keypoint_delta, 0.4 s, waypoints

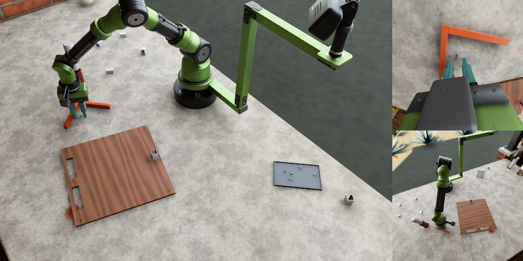R -426 941 947, 0 100 0, 97 0 22, 24. Camera 970, 0 74 68, 100 0 0

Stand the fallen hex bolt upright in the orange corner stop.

R500506500504499501495499499
